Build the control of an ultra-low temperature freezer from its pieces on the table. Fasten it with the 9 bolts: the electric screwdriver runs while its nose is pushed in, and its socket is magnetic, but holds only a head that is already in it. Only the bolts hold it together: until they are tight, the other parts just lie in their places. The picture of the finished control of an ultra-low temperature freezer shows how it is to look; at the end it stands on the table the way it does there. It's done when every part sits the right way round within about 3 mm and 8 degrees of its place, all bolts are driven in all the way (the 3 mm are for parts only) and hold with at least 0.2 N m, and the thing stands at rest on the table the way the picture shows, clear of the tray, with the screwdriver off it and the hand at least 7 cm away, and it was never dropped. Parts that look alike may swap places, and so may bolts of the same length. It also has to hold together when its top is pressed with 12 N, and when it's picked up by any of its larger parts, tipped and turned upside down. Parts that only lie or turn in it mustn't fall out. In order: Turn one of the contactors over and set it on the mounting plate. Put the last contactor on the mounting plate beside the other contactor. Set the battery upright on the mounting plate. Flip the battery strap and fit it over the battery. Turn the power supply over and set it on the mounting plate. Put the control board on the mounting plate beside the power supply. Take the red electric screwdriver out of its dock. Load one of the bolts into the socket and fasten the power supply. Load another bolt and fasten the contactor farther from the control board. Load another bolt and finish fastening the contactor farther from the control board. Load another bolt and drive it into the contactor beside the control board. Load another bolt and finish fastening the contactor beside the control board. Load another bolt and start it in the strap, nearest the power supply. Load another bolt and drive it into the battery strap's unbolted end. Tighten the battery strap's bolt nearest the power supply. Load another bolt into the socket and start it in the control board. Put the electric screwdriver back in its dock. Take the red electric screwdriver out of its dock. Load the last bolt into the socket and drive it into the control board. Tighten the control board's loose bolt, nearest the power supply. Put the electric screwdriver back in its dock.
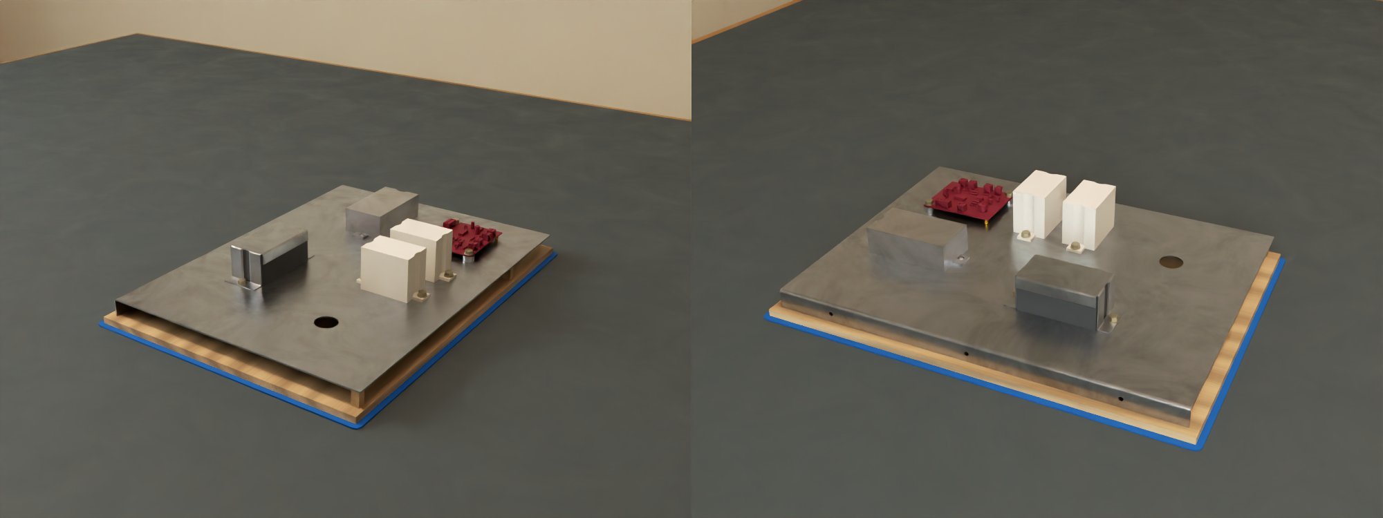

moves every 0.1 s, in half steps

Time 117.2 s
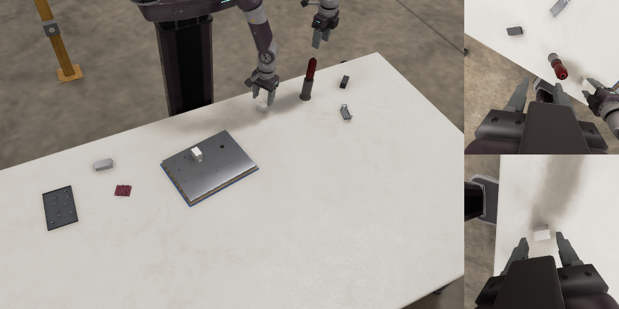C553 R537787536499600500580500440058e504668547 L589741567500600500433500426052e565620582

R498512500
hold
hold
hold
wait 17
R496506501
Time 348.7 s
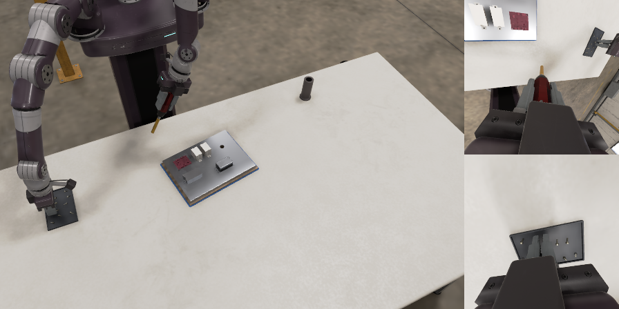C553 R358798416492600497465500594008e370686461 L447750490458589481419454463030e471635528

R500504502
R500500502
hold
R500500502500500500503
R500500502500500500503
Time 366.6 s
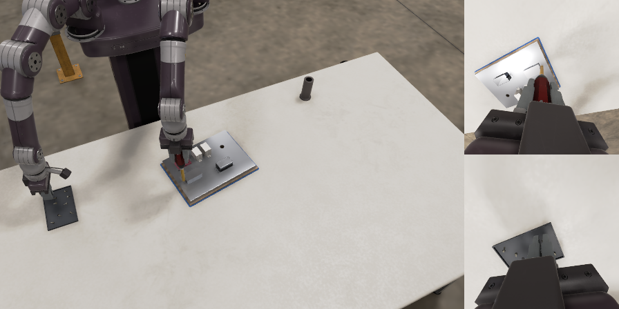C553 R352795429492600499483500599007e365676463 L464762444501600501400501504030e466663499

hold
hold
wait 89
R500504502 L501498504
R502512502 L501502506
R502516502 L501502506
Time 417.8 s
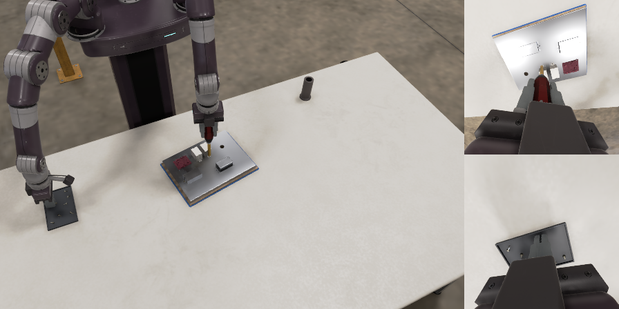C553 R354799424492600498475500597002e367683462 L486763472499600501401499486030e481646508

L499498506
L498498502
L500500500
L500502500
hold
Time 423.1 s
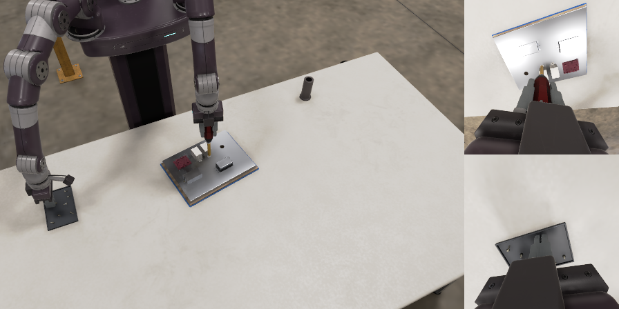C553 R354799424492600498475500597002e367683462 L486763472499600501401499486030e481646508

hold
L498498502
L498498500
L500496500
L504496499
L505498503
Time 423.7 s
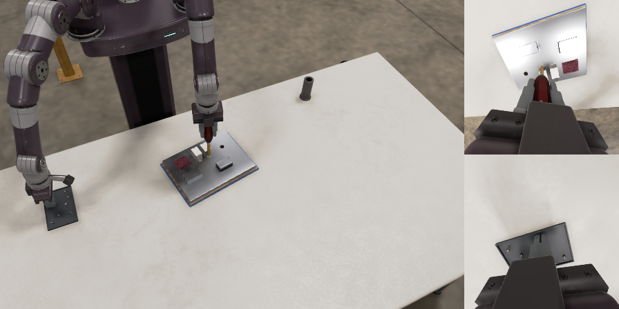C553 R354799424492600498475500597002e367683462 L486763472499600501401499486030e481646508

L503498505
L502498508
L499498506
L497498505
hold
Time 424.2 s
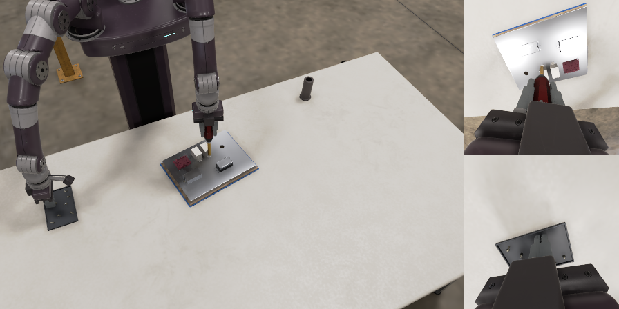C553 R354799424492600498475500597002e367683462 L486763473499600501401500486030e481646508

L500500500
hold
hold
L500502502
hold
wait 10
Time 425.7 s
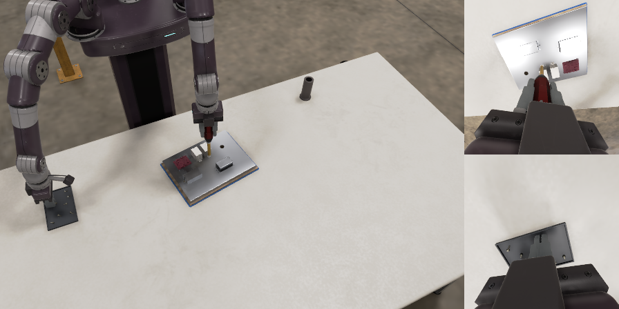C553 R354799424492600498475500597002e367683462 L486763472499600501401500486030e481646508

hold
L500500502
L500496502
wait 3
L498498500
L500498498
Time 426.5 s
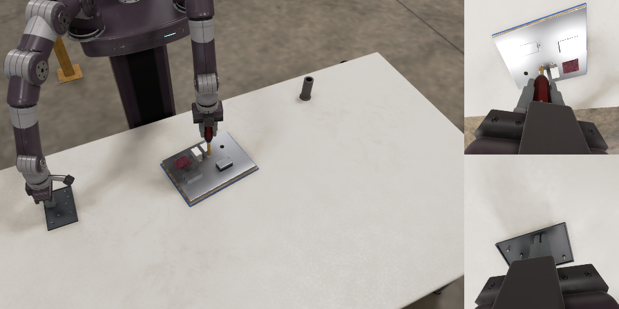C553 R354799424492600498475500597002e367683462 L485763472499600501401499486030e481646508

L504496499
L505496503
L503498505
L501498506
L499498506
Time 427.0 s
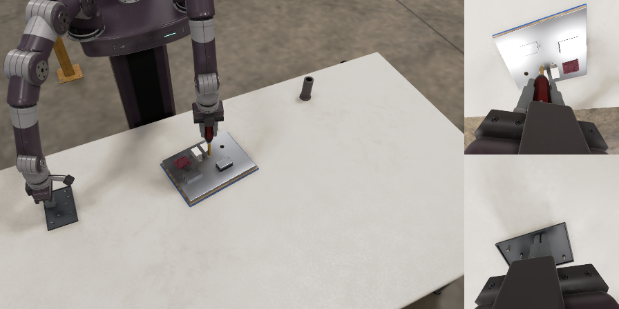C553 R354799424492600498475500597002e367683462 L486763472499600501401499486030e481646508

L497498505
L497498503
L498500500
L502500500
hold
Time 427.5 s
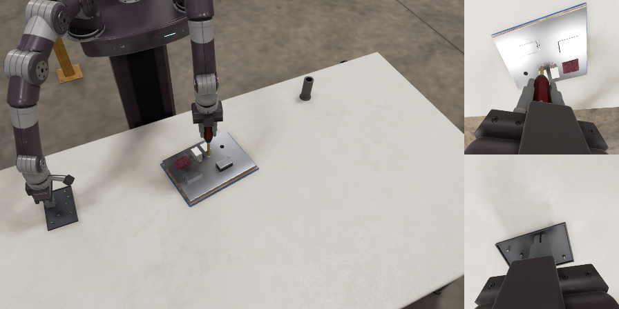C553 R354799424492600498475500597002e367683462 L486763472499600501401500486030e481646508

L502498502
hold
hold
L500498502
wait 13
R501490504
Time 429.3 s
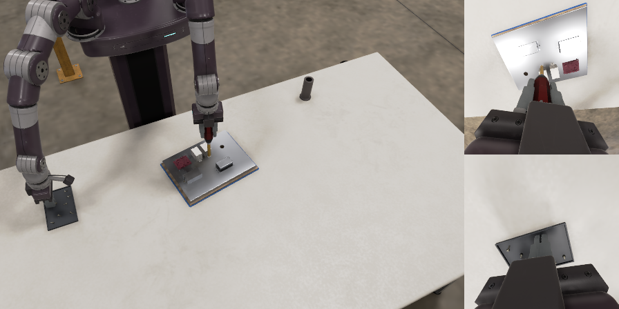C553 R354799424492600498475499597002e367683462 L486764472499600501401499486030e481646507

R501476504 L500498502
R503456503 L501500504
R508440509500500498500 L503502503
R525448521503498493500 L502502502
R545468537507496486500 L502506502
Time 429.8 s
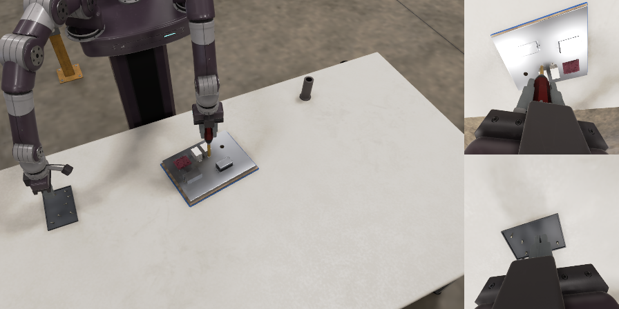C553 R358788427495600499474500597002e368671463 L486764472499600501401499486030e481647507

R558486549510496481500 L502508502
R561496554510496479500
R563498554510496479500
R563498554510496479500 L500504502
R563498554510496479500
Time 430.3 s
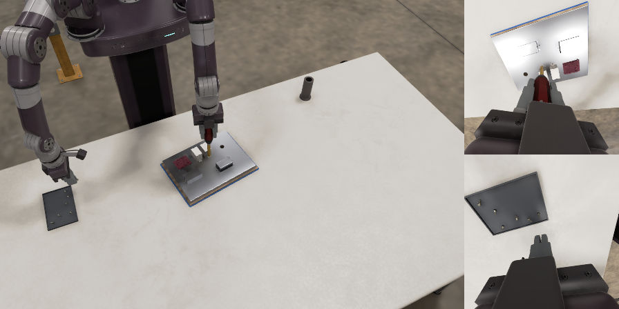C553 R374787440512599507470497595002e371666464 L486765472499600502401499486030e481648507

R562498552508496480500
R562498552507496478500 L502506502
R563498554509496477500
R563498554509496477500
R565498554507496478500
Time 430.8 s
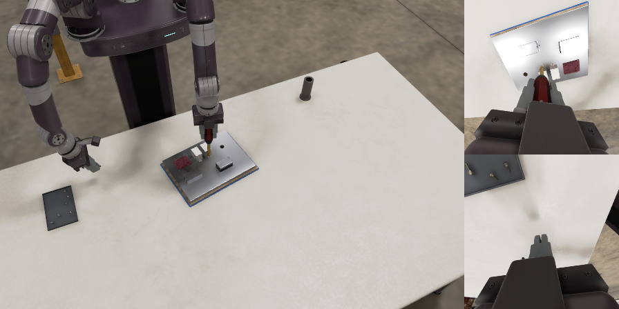C553 R391787454530594515466496594002e375666465 L486765472499600502401499486030e481648507

R564496552506496478500
R565496554508496480500 L501506504
R562496552508496480500
R564496552507496478500
R562494552507496478500
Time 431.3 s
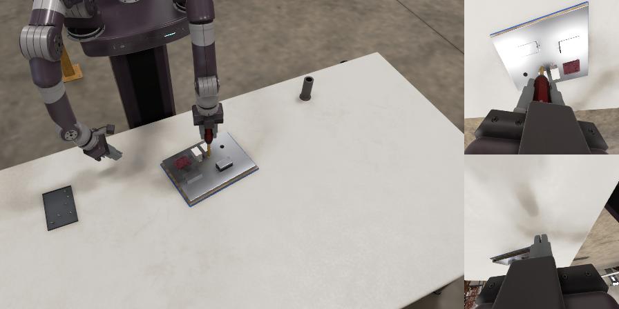C553 R408786467546586522462497592002e381668468 L486765472499600501401499486030e481648507

R562494552509496477500
R562494552509496477500
R560496552506496478500
R553496546504498481500
R541496536503500485500 L500506502
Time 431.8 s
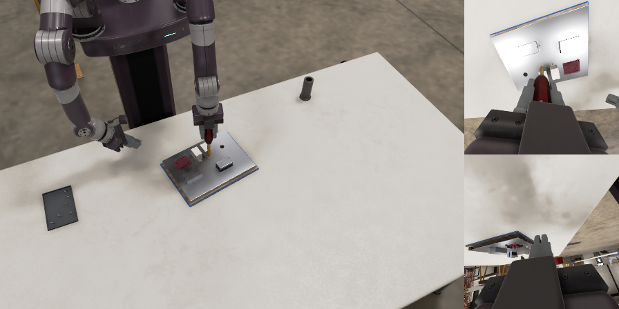C553 R423785479559575528459498591002e387673470 L486765472499600501401499486030e481648507

R525496523500500490500
hold
hold
R502500502 L500506502
hold
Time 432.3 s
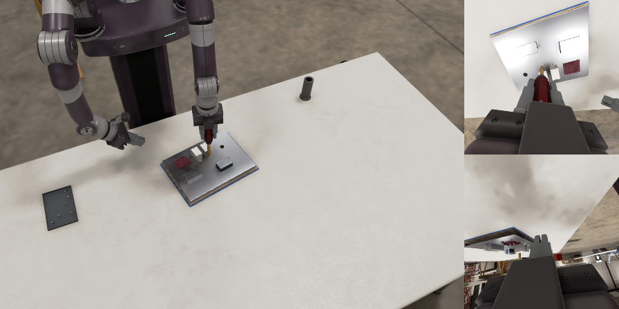C553 R426785481562573528459500591002e389674471 L486766472499600502401499486030e481648507

hold
hold
hold
L500506502
hold
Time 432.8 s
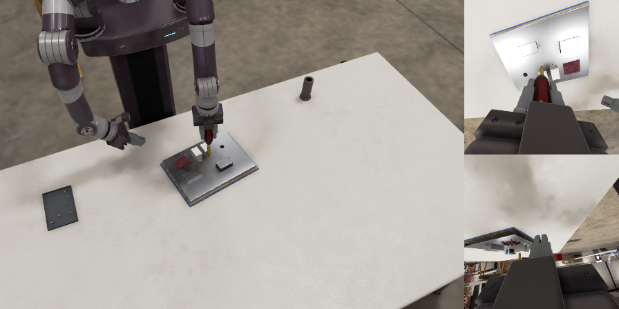C553 R426785481562573528459500591002e389674471 L486766472499600502401499486030e481648506

hold
hold
hold
hold
hold
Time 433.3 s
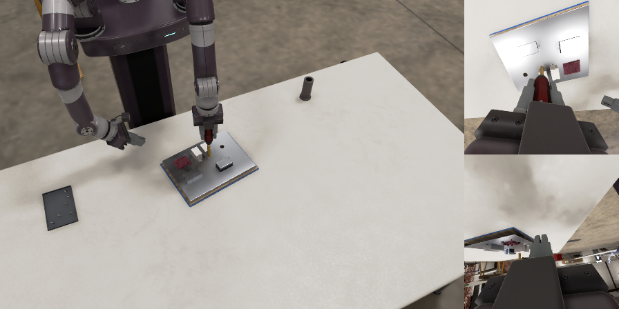C553 R426785481562573528459500591002e389674471 L486766472499600502401499486030e481649506

hold
hold
hold
hold
hold
hold
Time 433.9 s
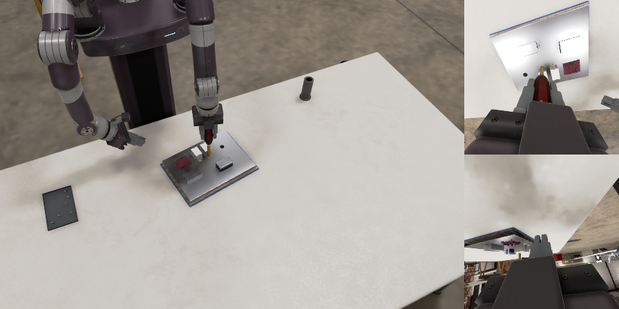C553 R426785481562573528459500591002e389674471 L486766472499600502401499486031e481649506

hold
hold
hold
hold
hold
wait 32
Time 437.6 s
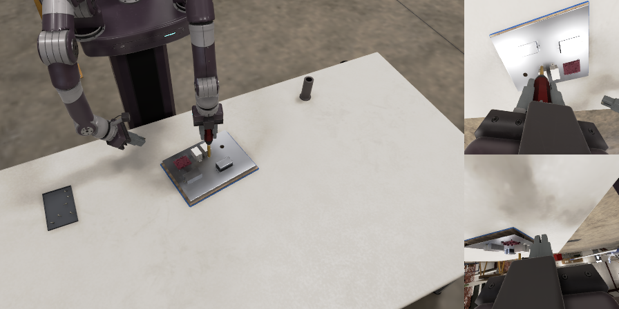C553 R426785481562573528459500591002e389674471 L486766472499600502401499486031e481649506

hold
hold
hold
hold
hold
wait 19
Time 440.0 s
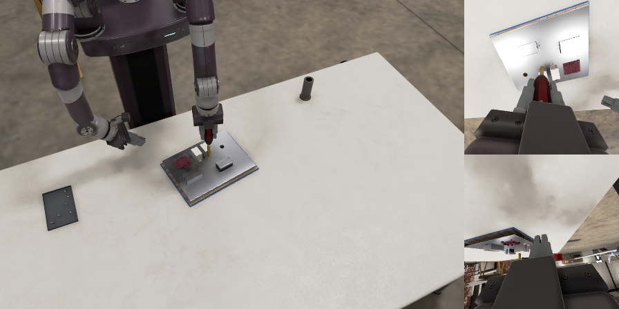C553 R426785481562573528459500591002e389674471 L486766472499600502401499486031e481649506

hold
hold
hold
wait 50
L500496502
L501484504
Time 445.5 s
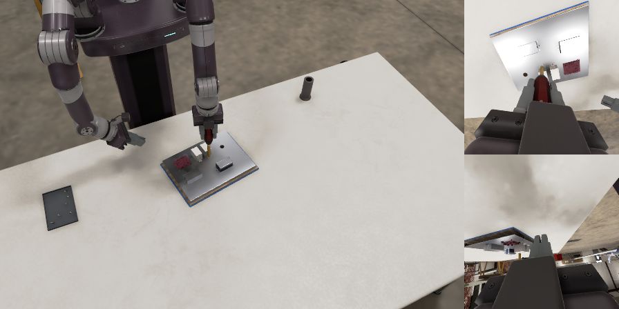C553 R426785481562573528459500591002e389674471 L486765472499600502401499486031e481648507

L502472502
L504456499
L495444503498498502500
L484438510497496507500
L467452517494492511500
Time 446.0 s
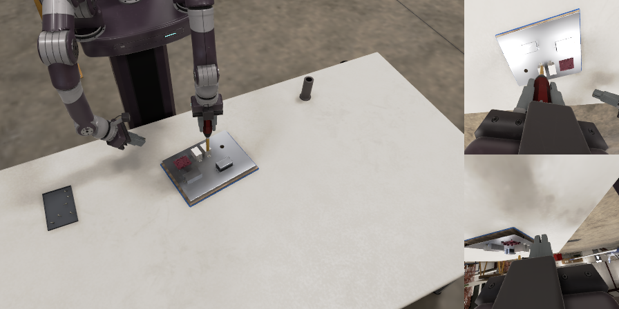C553 R426785481562573528459500591002e389674471 L485754472497600500401497485031e480639511

L450476525493490516500
L443488529492488520500
L441492531493488522500
L441492531493488522500
L441496531493488522500
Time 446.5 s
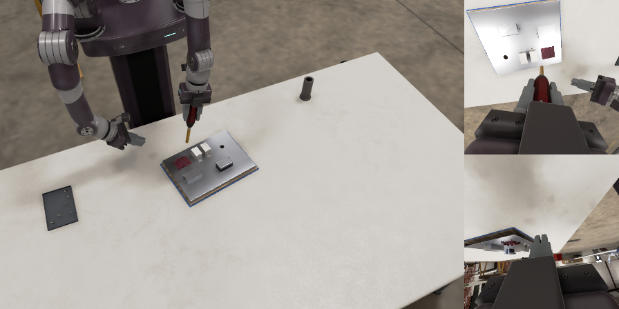C553 R426785481562573528459500591002e389674471 L470750480481598492405479475030e477633517

L441494529493488522500
L439496530494488522500
R508500507 L439496530494488522500
R517502511 L441496529494488522500
R521504512 L451496527496490519500
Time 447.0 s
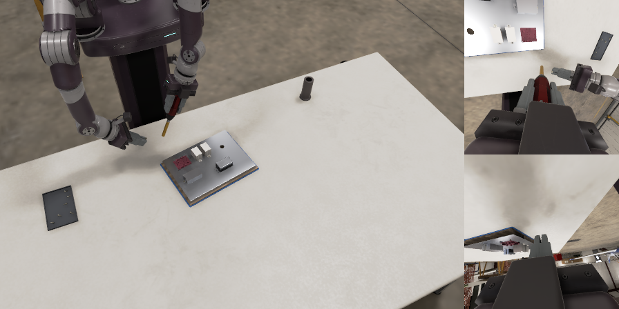C553 R427785482562574528458500591002e391674471 L454750487464592483415460466030e473633525

R519504512 L463498520497494515500
R512502508 L480498512498498509500
R505498503 L493498506499500504500
hold
hold
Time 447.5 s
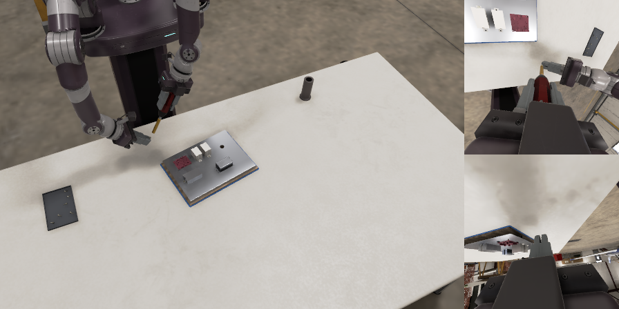C553 R430786483562574528459500591002e393675472 L448750490458589481419454464030e472634527

hold
hold
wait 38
R507490503502500500500
R515480503
R517474502502498500500
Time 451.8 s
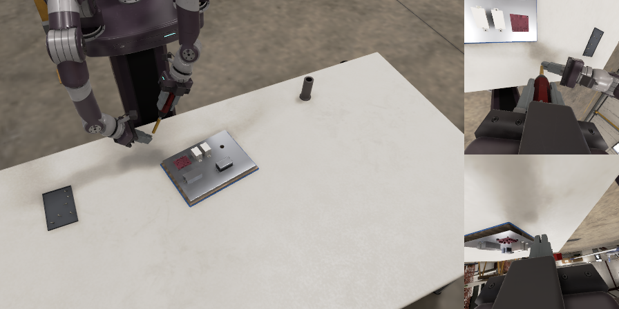C553 R432784483562573529459499591002e394673472 L448750490458589481419454464030e472634527

R513474503502498498500
R509480504
R507486503
R505494503
R503498503
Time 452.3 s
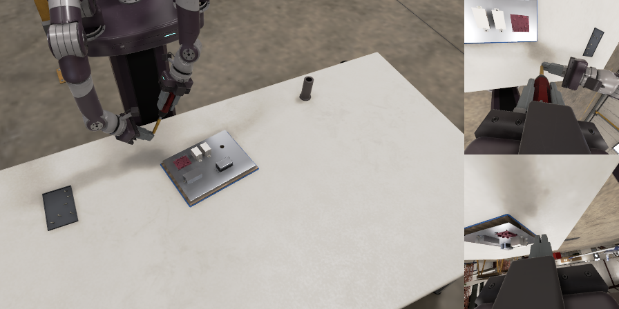C553 R434780483562572530458499591002e396669473 L449750490458589481419454464030e472634527

R501498504
R499498504
R497496505
R497496503
R498496498
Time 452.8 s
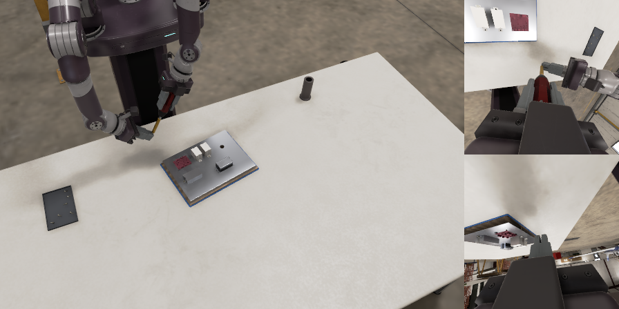C553 R433780484562572530458499591002e396669473 L448750490457589482419453464030e472634527

R502496498 L500498502
R504498499
R504500501
hold
R499498504 L499498504500500502500
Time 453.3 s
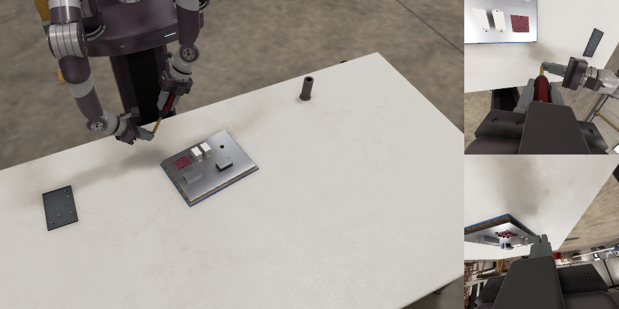C553 R434780483562572530458499591002e396669472 L449750490458589481419454464030e472634527

R499498504
R503498505
hold
hold
R502498502
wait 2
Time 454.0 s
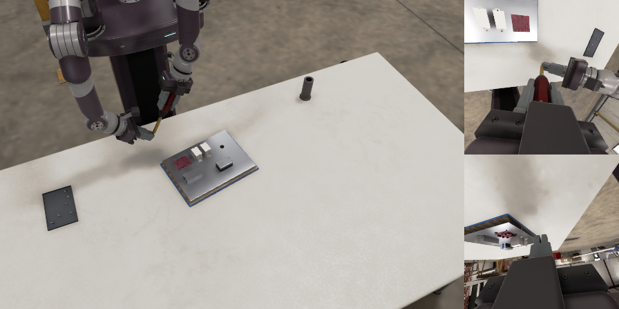C553 R434780483562573530458499591002e396669473 L449750490459589481419454464030e472634527

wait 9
R503496503
R505490505
R505488505
hold
hold
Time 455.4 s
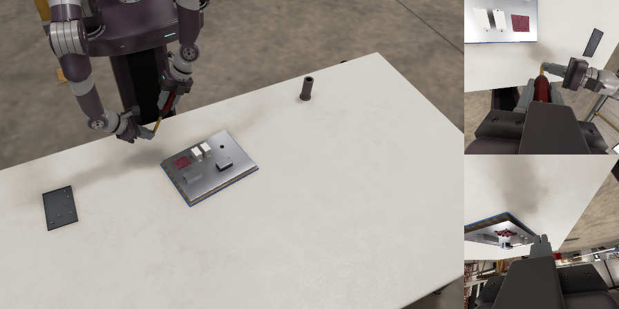C553 R435779484562573530458499591002e397668473 L449750490458589481419454464030e472634527

R498500502
R496502501
hold
hold
hold
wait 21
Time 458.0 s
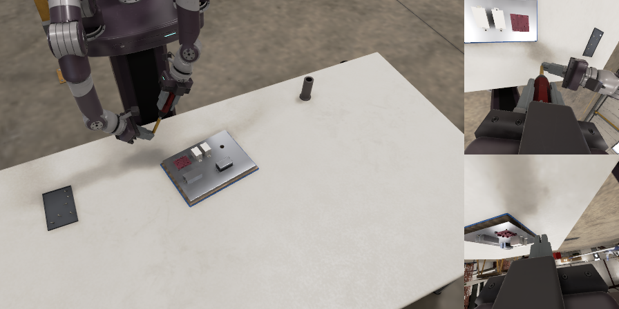C553 R434780484562572530458499591002e396669473 L449750490458589481419454464030e472634527

R500500502500500500514
hold
hold
hold
hold
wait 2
